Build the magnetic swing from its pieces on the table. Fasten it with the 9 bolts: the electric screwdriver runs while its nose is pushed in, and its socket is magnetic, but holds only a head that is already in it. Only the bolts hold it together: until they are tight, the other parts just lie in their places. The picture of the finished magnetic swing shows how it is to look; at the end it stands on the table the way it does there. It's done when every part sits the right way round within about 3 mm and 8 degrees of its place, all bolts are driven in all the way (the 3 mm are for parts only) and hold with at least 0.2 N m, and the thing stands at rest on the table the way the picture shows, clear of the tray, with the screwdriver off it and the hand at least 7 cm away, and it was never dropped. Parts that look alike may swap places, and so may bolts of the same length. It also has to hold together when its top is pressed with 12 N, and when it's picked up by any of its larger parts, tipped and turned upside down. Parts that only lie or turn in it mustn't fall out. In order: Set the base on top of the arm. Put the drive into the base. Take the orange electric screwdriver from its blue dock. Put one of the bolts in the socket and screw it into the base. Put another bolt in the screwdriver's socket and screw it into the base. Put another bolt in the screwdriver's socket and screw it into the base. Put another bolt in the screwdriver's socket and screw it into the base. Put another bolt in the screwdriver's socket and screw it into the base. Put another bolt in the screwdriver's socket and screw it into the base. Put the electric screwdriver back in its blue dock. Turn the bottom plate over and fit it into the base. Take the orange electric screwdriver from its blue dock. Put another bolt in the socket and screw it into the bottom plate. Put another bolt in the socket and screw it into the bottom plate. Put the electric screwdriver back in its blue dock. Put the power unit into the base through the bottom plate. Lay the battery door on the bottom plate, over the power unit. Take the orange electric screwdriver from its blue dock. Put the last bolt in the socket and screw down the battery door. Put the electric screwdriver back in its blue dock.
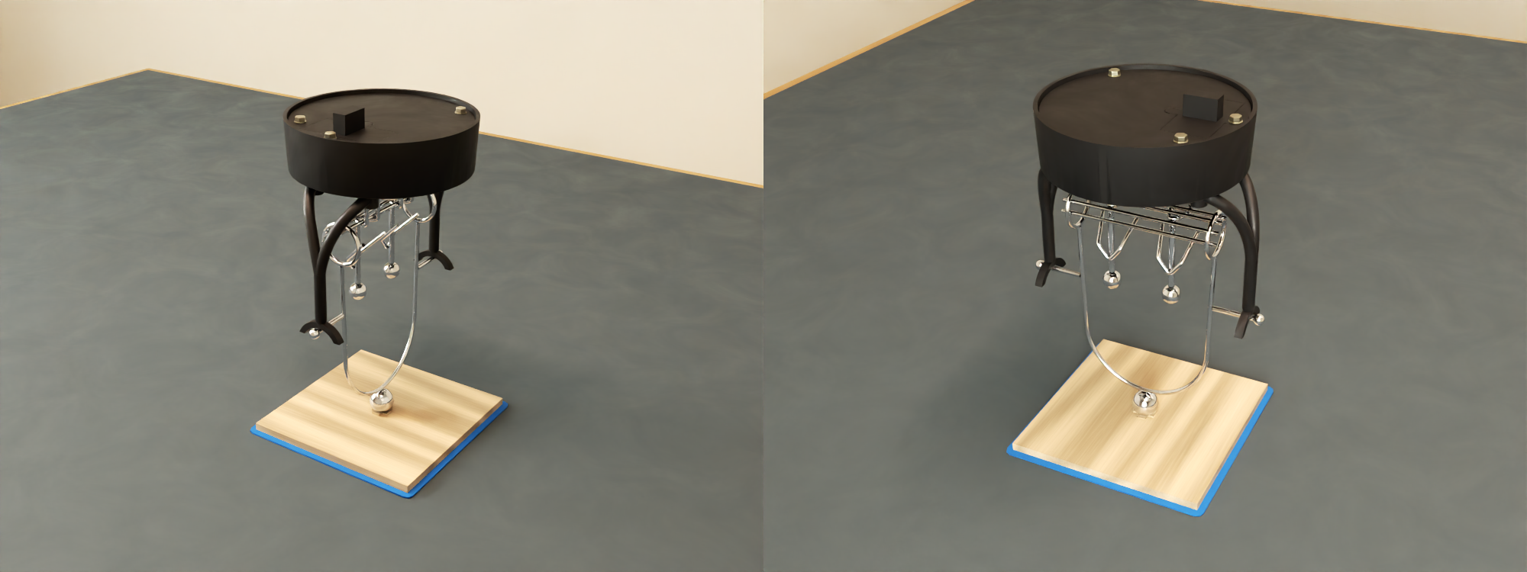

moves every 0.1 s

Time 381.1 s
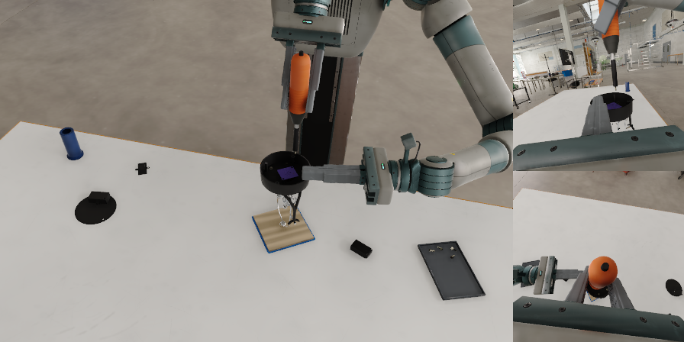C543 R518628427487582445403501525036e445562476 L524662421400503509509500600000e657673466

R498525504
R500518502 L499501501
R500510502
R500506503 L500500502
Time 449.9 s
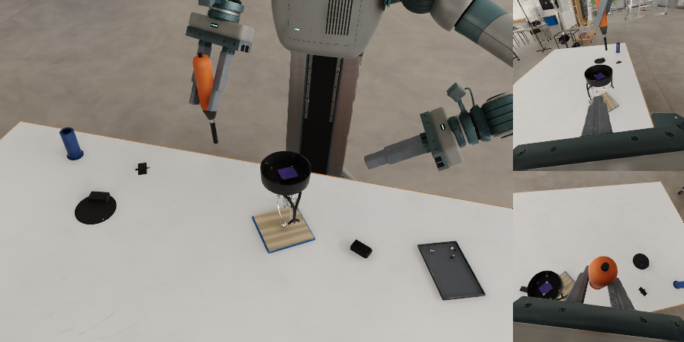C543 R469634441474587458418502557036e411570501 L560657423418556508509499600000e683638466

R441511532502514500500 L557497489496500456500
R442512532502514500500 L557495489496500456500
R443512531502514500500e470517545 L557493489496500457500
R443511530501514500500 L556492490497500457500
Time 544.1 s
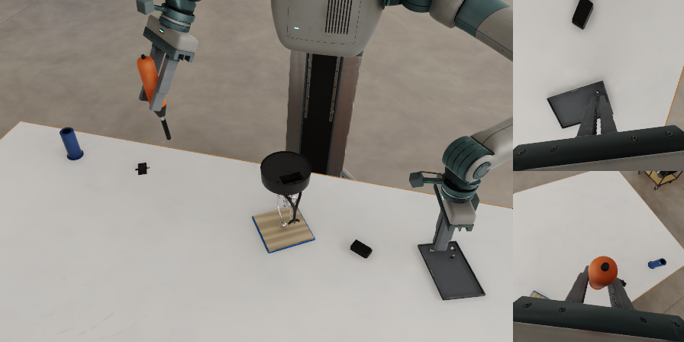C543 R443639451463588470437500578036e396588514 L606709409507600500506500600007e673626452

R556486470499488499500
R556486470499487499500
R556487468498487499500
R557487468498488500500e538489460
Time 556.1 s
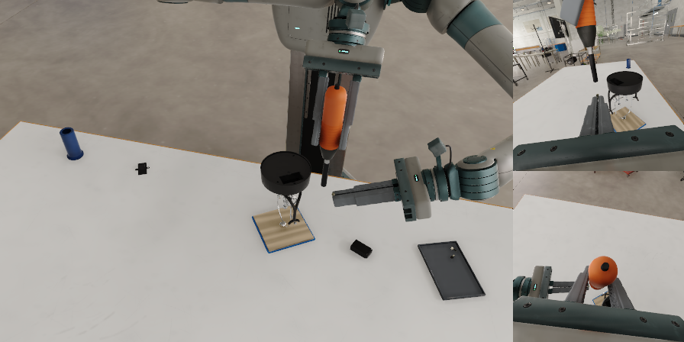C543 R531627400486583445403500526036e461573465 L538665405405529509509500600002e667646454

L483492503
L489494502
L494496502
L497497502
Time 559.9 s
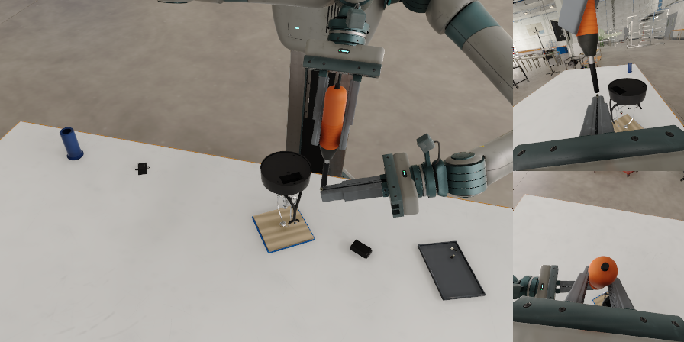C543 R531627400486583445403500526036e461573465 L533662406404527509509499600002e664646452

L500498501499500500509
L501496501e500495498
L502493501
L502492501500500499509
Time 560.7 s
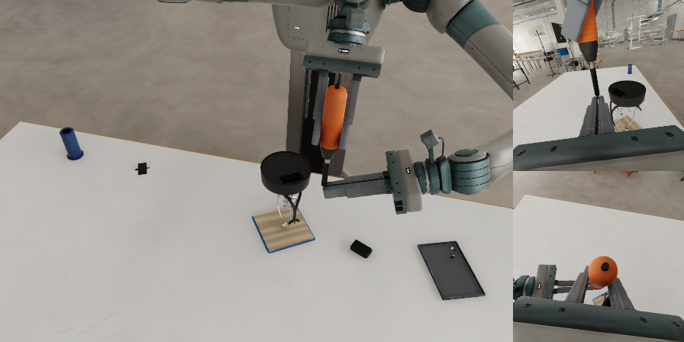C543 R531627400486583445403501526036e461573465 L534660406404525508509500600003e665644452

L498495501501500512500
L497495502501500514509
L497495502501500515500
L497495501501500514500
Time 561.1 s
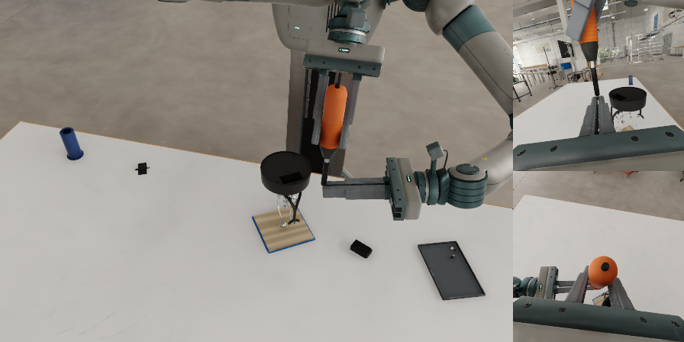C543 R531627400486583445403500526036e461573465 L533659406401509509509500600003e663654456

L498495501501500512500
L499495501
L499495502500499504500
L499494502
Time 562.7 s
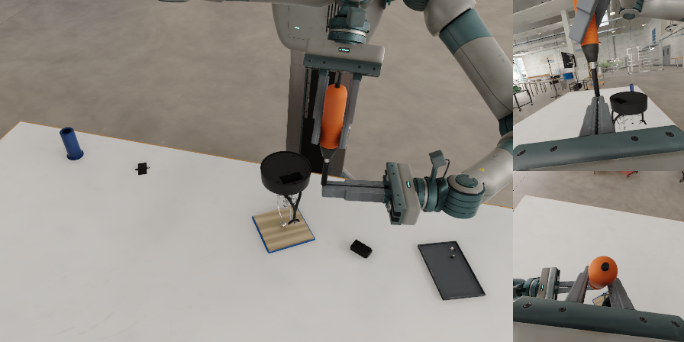C543 R531627400486582445403500526036e461573465 L533658406400500509509500600002e660661459

hold
hold
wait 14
L499498501500499500515
L499498501500499500510
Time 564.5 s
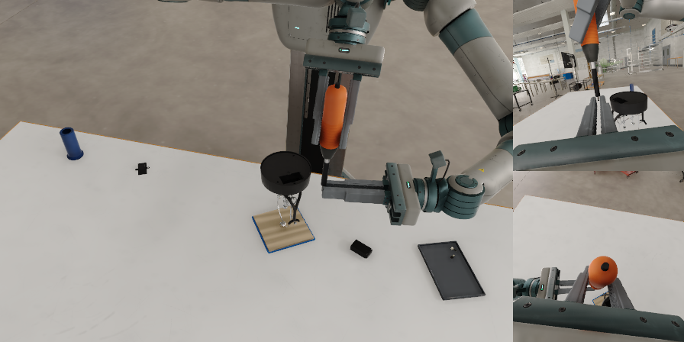C543 R531627400486582445403500525036e461573465 L533658405400500509509500600018e660661459

hold
L499501502500500500500
hold
L502504501500500499500
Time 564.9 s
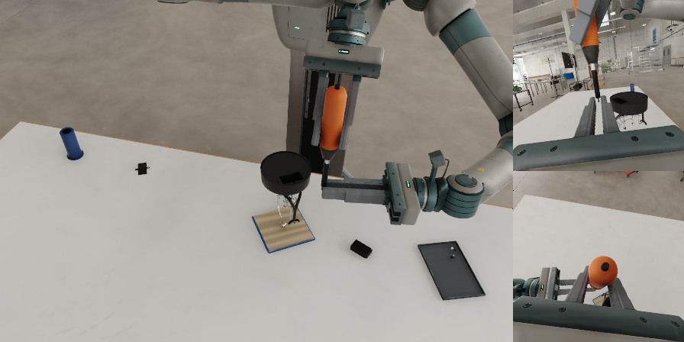C543 R531627400486582445403500526036e461573465 L533658406400500509509500600013e660661459

L504508501500500498500
L506512500500500497500
L506512501499500497500
L504509501
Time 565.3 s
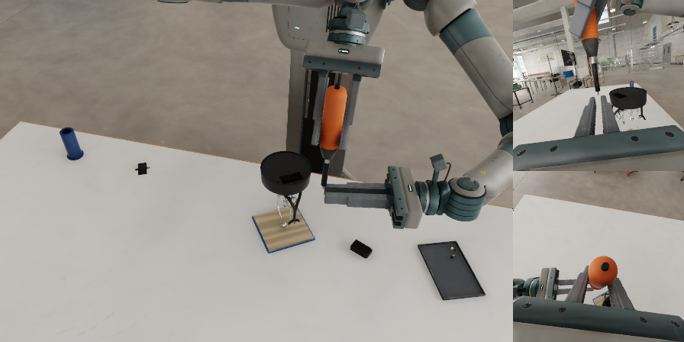C543 R531627400486583445403500526036e461573465 L535662405400503509509500600012e661661460

hold
hold
hold
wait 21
L500499502500500500503
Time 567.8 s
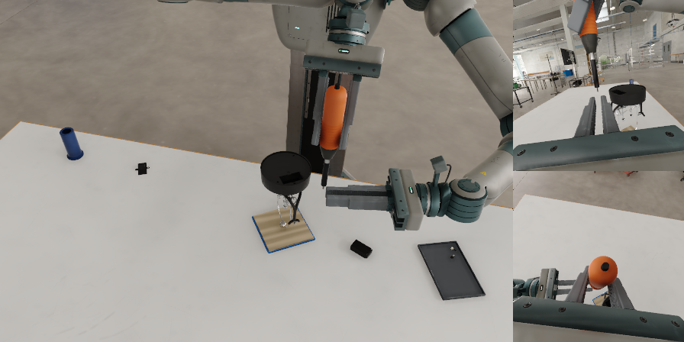C543 R531627400486583445403500526036e461573465 L535663405400504509509500600012e661661460

R499494504 L498498505
R498488507 L496497511500500500493
R493486519 L492496520
R487489534 L489496528
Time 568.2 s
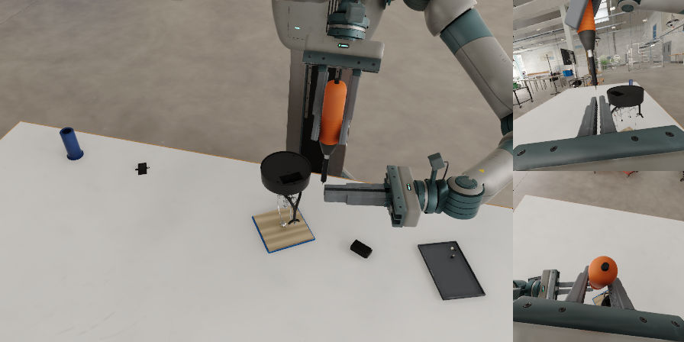C543 R530625402486583445403500526036e460571466 L534663408400504509509500600006e662661461

R482494548 L487496534
R479497556 L485495536500500500494
R477498559 L486494533
R477499559 L487494530
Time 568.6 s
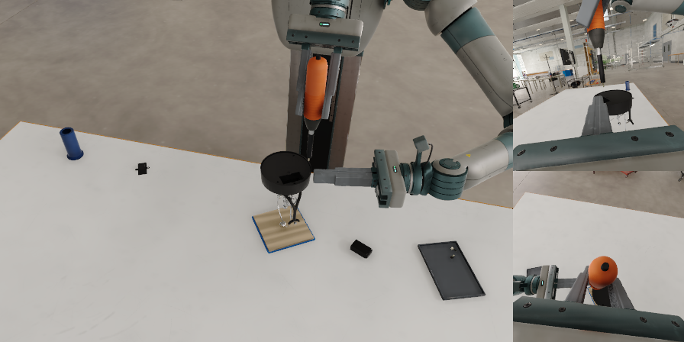C543 R524623420486582444403501525036e450568471 L529662420400504508508500600000e665661463

R480507550 L490497524
R486518535 L494501518
R493523519 L497504510
R497521508 L498505505
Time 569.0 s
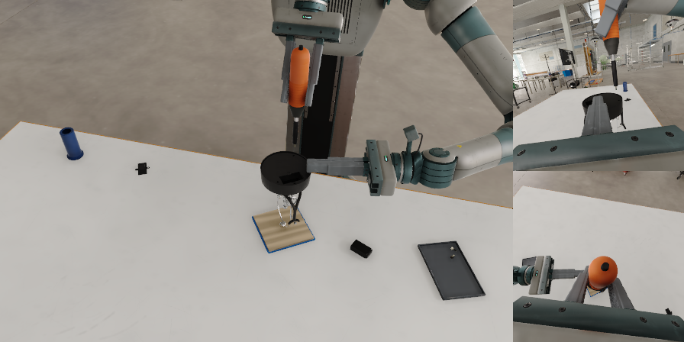C543 R519628433486582445403501525036e445570473 L527662426400504508508500600000e666662465

R499514503
R500508502
R500504503 L499500502
hold
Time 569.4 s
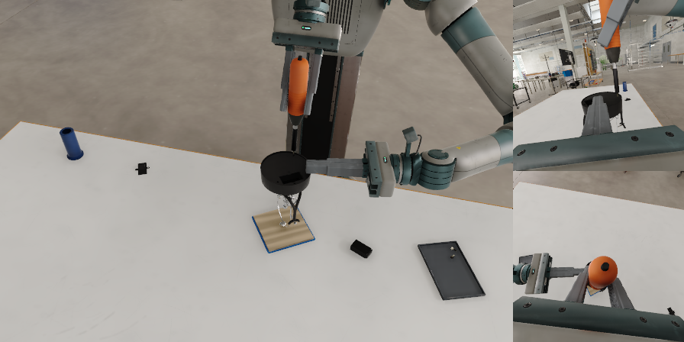C543 R519633433486583445403500526036e445572472 L527662427400503509509500600000e666662465

R499500502
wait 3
R500498502
hold
hold
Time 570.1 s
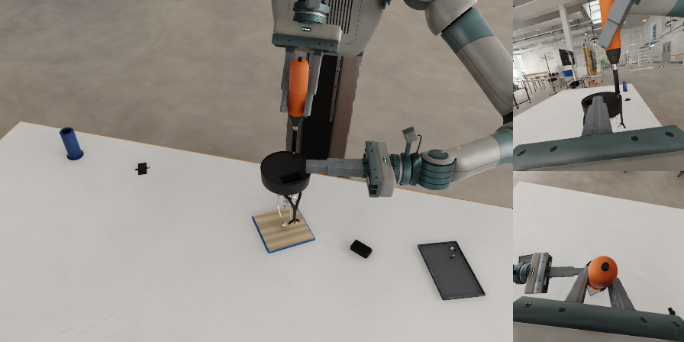C543 R519633433486583445403500526036e445573471 L527662427400503509509500600000e666662465

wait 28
R499500501
R499502501
R499503502
R499503502
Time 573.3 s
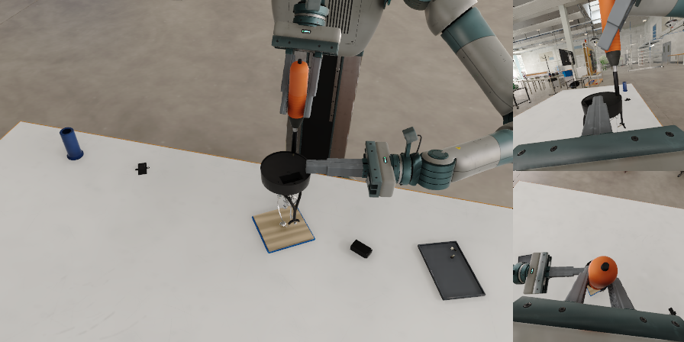C543 R519635433486583445403500526036e445573471 L527662427400503509509500600000e666662465

hold
R499500502
R499499501
hold
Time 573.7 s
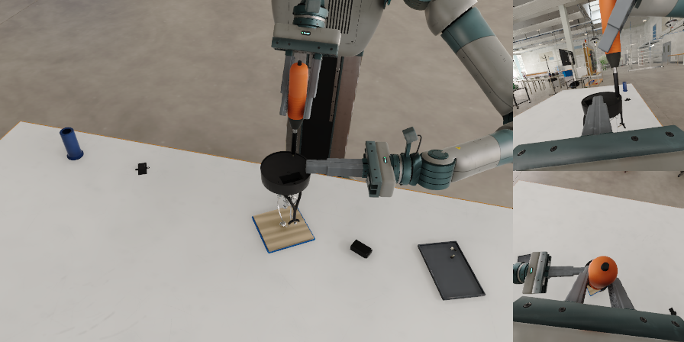C543 R519635433486583445403500526036e445574471 L527662427400503509509500600000e666662465

R499499501
hold
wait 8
R499499502
R500500503
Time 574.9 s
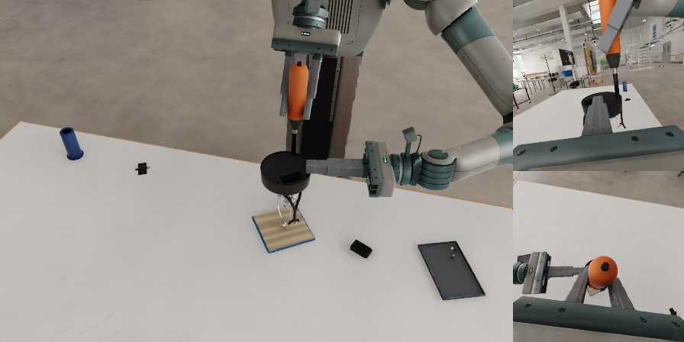C543 R519636433486583445403500526036e445574471 L527662427400503509509500600000e666662465

R500501502e500499500
hold
hold
R500501501
L500500501
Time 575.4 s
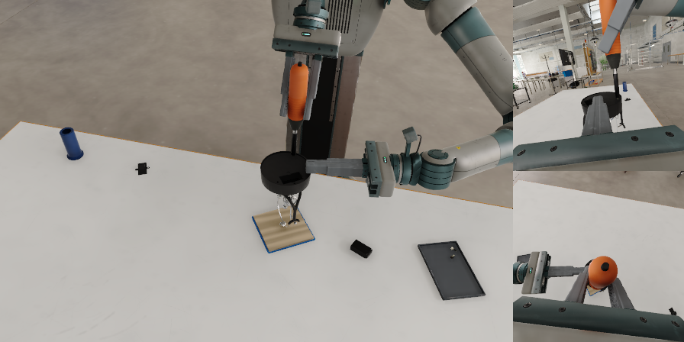C543 R519636433485582445403500526036e445573471 L527662427400503509509500600000e666662465

R500500502
hold
R499500503
hold
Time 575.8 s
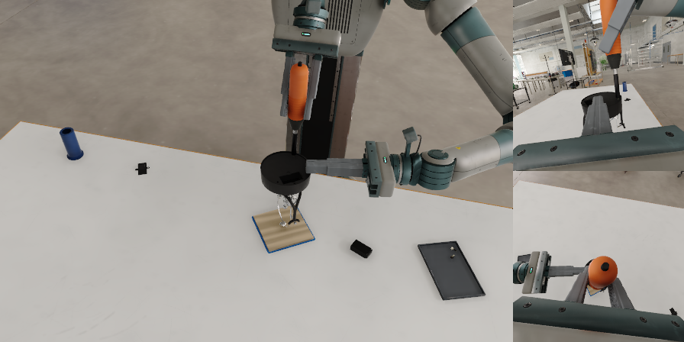C543 R519636434486582445403501526036e445573471 L527662427400503509509500600000e666662465

R498500501
hold
R499500500
R500500500
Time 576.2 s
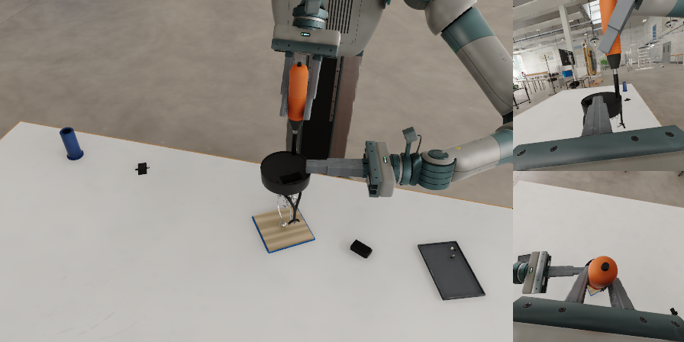C543 R519636433486583445403501526036e445574471 L527662427400503509509500600000e666662465

hold
R501500501
R501500503
R500500503
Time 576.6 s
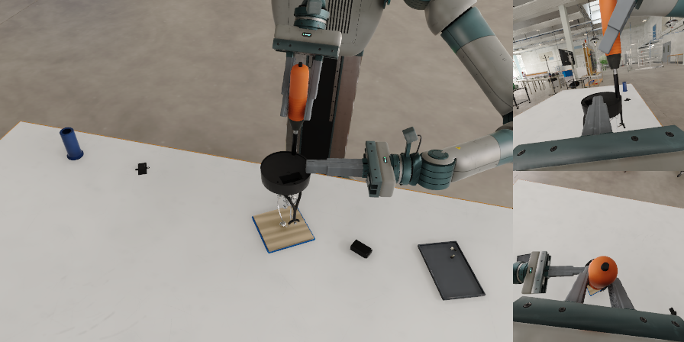C543 R519636434485582445403500526036e446573471 L527662427400503509509500600000e666662465

R499500503
R498500502
R497500502
R498500501
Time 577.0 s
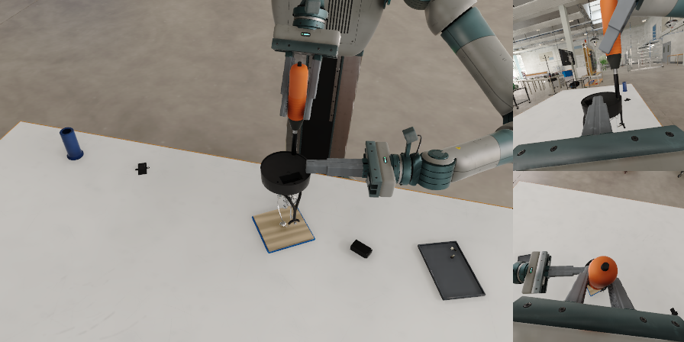C543 R519636434486582445403501526036e445574471 L527662427400503509509500600000e666662465

R498500500
R499500500
hold
hold
R499501501
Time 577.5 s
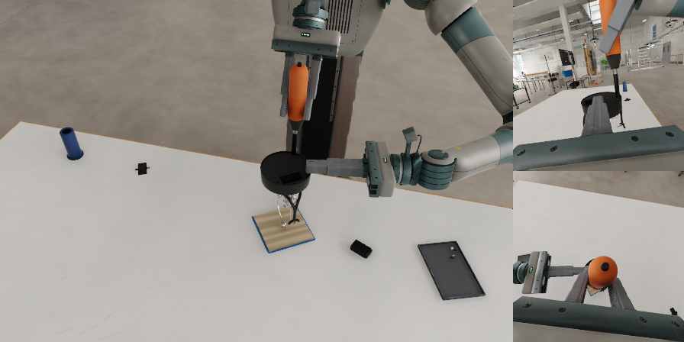C543 R519636433486583445403501526036e445574471 L527662427400503509509500600000e666662465

R499502501
R499503501
hold
R500502501
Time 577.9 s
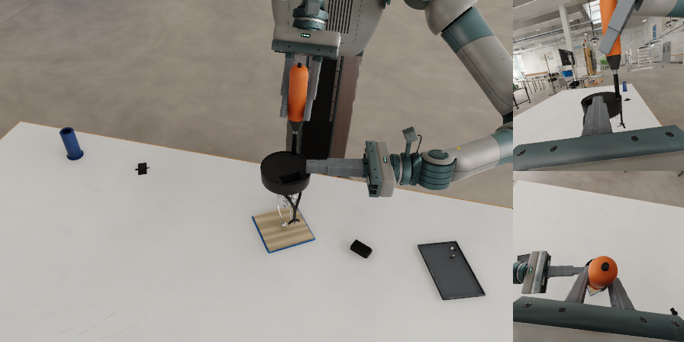C543 R519637433486583445403501526036e445574471 L527662427400503509509500600000e666662465

hold
hold
hold
hold
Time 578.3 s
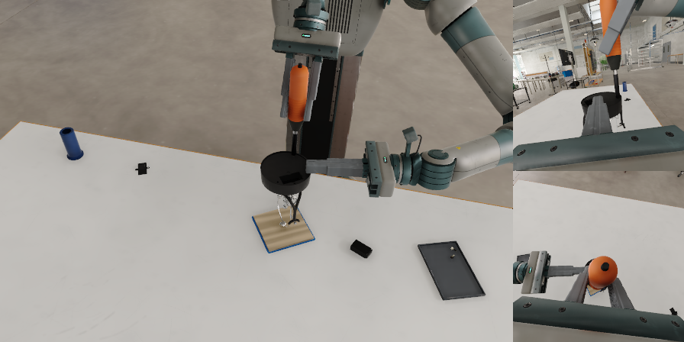C543 R519637433486582445403500526036e445574471 L527662427400503509509500600000e666662465

hold
hold
R499501501
hold
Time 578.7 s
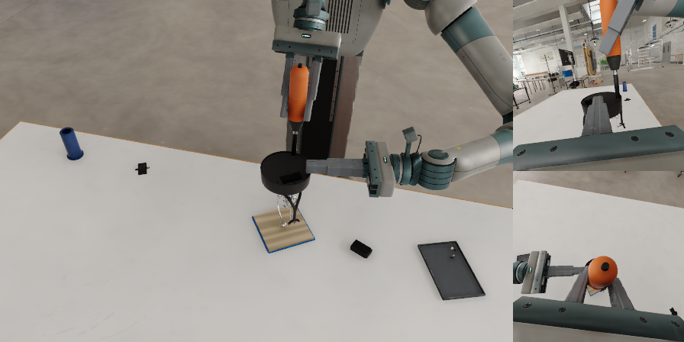C543 R519637433486582445403500526036e445574471 L527662427400503509509500600000e666662465

hold
hold
hold
hold
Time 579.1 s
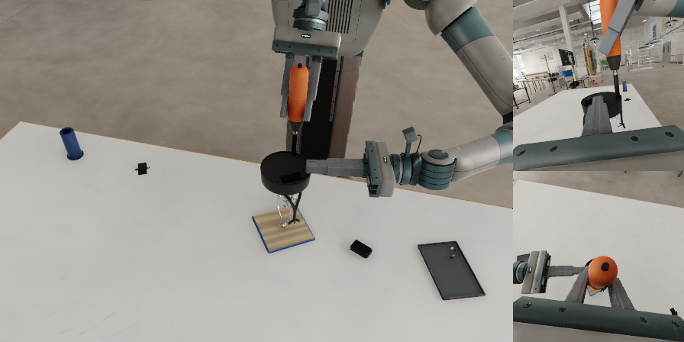C543 R519637433486582445403500526036e445574471 L527662427400503509509500600000e666662465

hold
hold
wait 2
R499501501
hold
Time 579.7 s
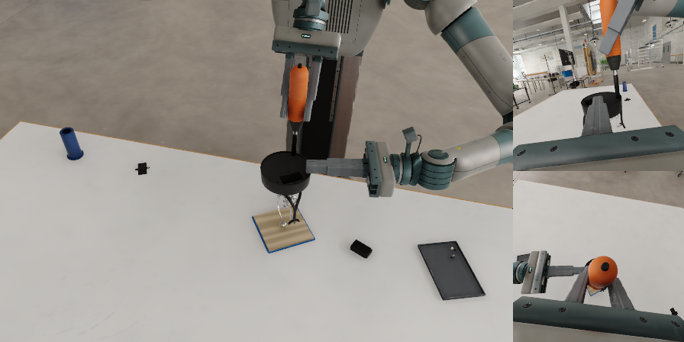C543 R519637433486582445403500526036e445574471 L527662427400503509509500600000e666662465

hold
hold
hold
R499502501
